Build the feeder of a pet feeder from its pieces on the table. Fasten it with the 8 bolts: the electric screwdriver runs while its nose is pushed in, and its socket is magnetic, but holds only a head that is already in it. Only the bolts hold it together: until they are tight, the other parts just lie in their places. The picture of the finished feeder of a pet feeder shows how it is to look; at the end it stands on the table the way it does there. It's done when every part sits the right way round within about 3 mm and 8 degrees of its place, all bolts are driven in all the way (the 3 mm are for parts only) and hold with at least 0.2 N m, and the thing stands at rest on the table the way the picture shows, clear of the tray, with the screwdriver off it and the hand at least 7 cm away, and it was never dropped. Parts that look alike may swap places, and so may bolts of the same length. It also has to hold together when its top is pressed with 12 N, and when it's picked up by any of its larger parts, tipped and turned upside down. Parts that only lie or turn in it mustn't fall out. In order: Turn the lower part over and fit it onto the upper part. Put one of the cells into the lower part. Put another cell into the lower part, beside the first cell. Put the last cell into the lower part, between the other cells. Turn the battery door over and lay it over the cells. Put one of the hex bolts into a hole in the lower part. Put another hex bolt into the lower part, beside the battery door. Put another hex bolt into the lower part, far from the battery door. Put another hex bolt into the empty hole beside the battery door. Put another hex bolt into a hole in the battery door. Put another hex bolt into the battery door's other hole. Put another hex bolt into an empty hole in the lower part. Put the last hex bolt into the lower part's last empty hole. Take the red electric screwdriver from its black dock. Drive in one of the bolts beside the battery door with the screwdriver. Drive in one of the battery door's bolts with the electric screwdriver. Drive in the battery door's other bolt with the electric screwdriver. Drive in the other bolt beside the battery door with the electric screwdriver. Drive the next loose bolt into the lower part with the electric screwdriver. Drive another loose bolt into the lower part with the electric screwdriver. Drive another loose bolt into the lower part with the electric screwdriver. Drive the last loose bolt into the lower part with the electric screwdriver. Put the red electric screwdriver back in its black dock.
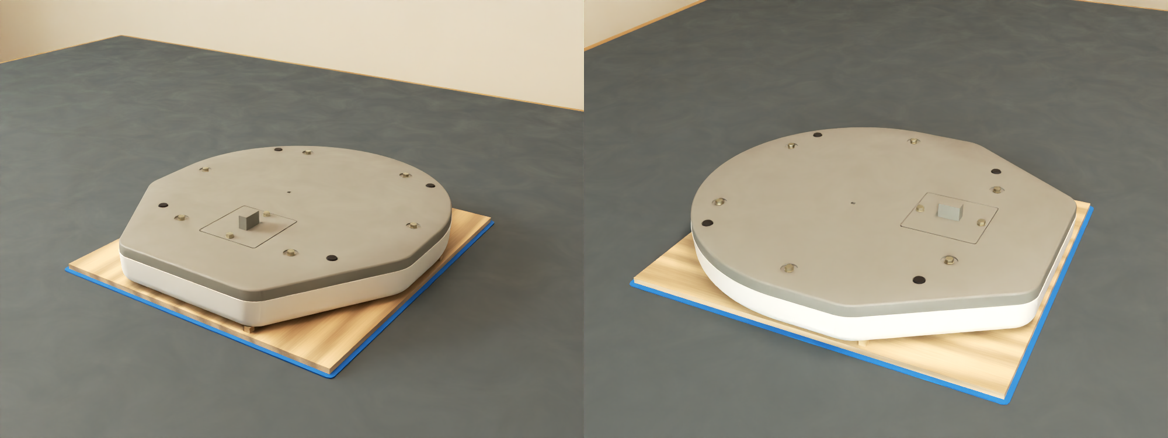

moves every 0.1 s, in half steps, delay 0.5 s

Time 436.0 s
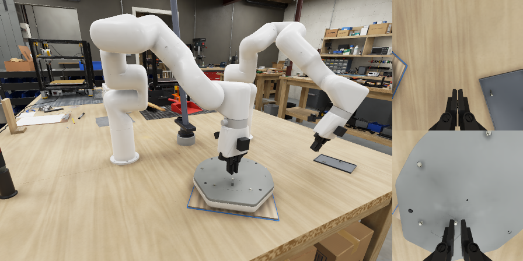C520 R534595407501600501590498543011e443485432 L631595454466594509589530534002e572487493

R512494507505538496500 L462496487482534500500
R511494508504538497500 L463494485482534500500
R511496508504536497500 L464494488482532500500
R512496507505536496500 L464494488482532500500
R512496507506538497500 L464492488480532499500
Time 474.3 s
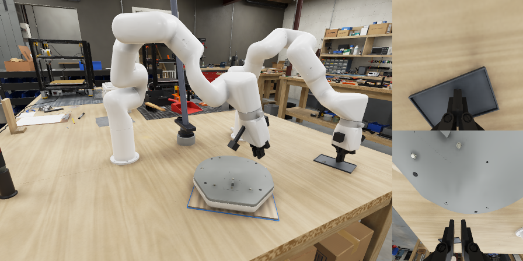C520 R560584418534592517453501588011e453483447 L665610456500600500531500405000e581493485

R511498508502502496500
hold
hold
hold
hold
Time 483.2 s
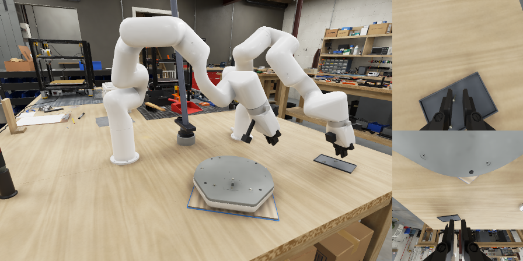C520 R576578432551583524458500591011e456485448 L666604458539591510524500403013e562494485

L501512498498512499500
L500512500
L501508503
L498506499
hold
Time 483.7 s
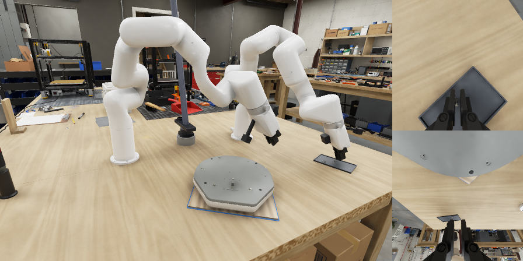C520 R576578432551583524458500591011e456485448 L666608459540591499495501400008e572489490

L500504500
hold
L500506500
hold
hold
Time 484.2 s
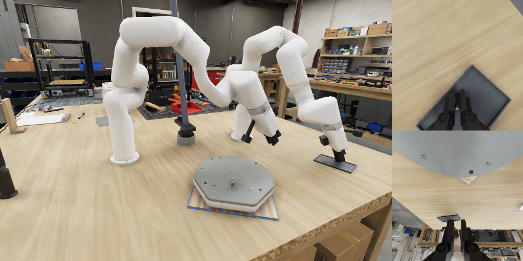C520 R576578432551583524458500591011e456485448 L666610458541591496490500401008e576488490

L500506500500500500495
hold
hold
L500506500500500500494
hold
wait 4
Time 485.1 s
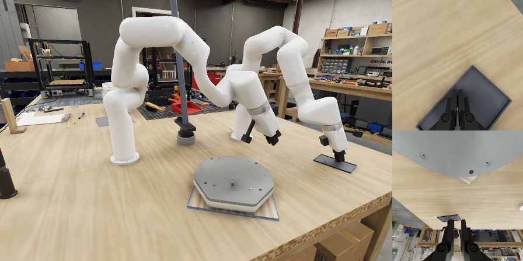C520 R576578432551583524458500591011e456485448 L666610458541591496490500400003e576489490

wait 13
L498500499
L498494499
R502502501 L494478499501500503500
L488462496500498504500
R504504502 L470452489498494508500
R504504500 L451452486499490515500
L432454483498488521500e447478545
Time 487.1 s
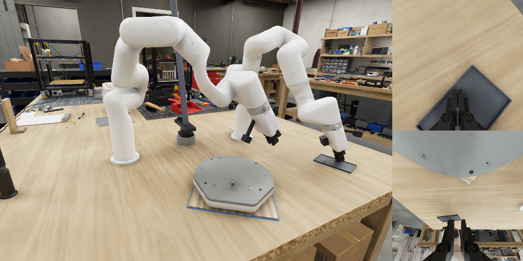C520 R576578432551583524458500591011e456485448 L666610458540591496490500400002e576488490

R503504499 L421464483499484524500
R503504499 L414480479498484526500
R504506502 L413490477497482528500
R504504502 L407496474496482529500
R503506504 L406496473496482529500
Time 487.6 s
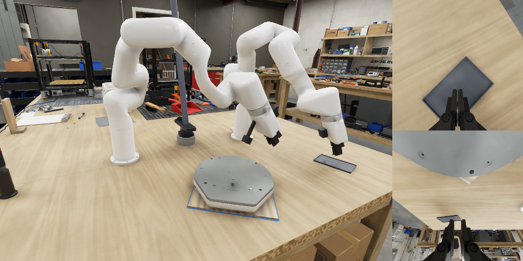C520 R576579433550583524458500591011e457485448 L658600456533594496495498400002e568484497

R502508501 L405494475496482529500
R502506501 L408490477497482528500
R502504501 L405486475496482529500
R504502502 L402482476496482529500
R504504502 L404480477496482529500
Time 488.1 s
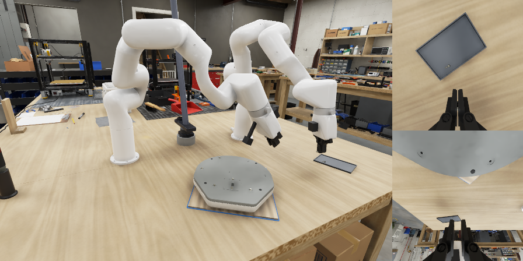C520 R577580433550583524458500591011e458486448 L635596450511599496511495401002e560480507

R504504502 L407478476496484529500
R502504501 L415478476495484527500
R504504502 L424482478496484525500
L443488484497488519500e496498512
R502504501 L461490488497492514500
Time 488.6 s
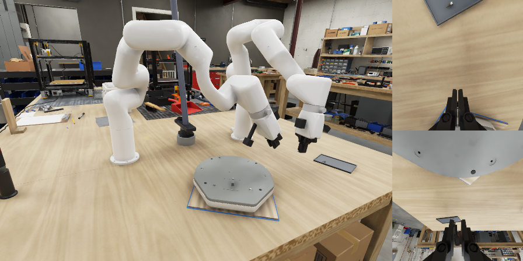C520 R578582433550583524458500591011e459487447 L611593444488599492528496404002e557478515

L479494493498496508500
L490498497
hold
hold
hold
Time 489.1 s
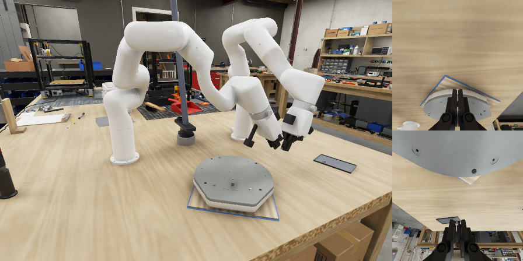C520 R579583434551583524458500591011e460487447 L592588439470594486541500409002e552479519

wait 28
R504504502
R505508503
R507512504
R508510502
R509508505
R507510504
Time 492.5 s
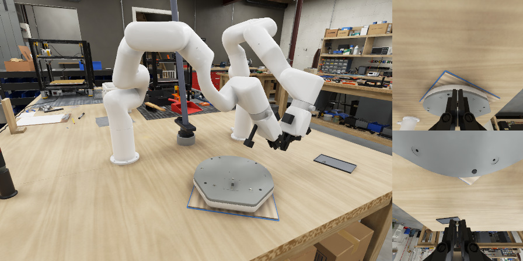C520 R579583434551583524458500591011e460487447 L590588439467593485542500409002e552478519

R505510503
R504510500
R505508503
R505506503
R504508502
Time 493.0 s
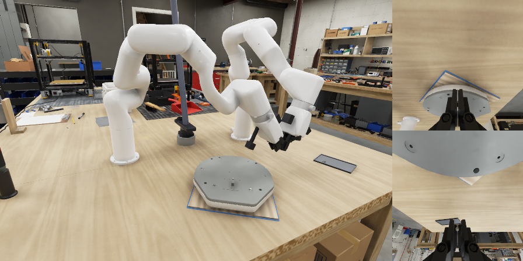C520 R581586434550583524458500591011e462489446 L590588439467593485542500409002e552478519

R504508502
R500500500 L500500500
R498498499
hold
hold
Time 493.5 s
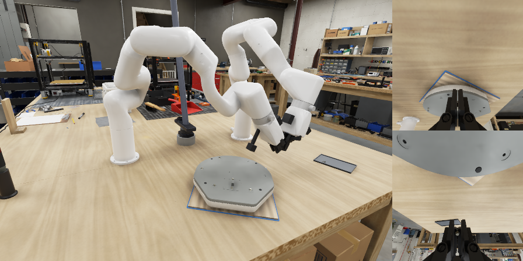C520 R582588435551583524458500591011e464490446 L590588439468593485542500409002e552478519

hold
hold
hold
hold
hold
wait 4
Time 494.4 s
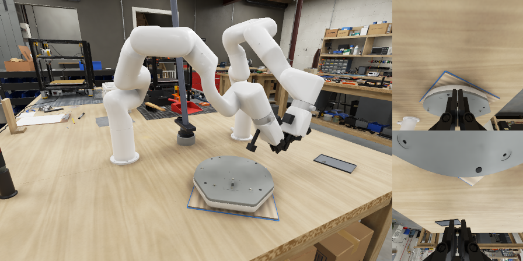C520 R582588435551583524458500591011e464490446 L590588439467593485542500409002e552478519

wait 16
R500500500500500500495
hold
hold
R499500502
hold
R499500502500500500497
hold
hold
hold
R500500500
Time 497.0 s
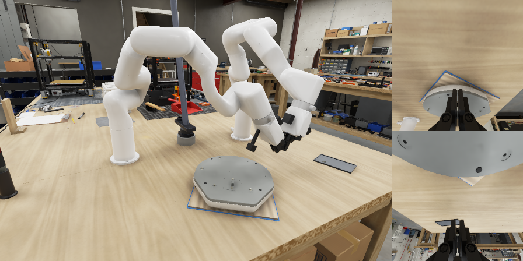C520 R582588435551583524458500591006e464490446 L590588439467593485542500409002e552478519

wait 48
L500500500500500500514
L500500500500500500503
hold
R498498499 L502500501
L505500503500498500500
R493494496499500502500 L513500505501494498500
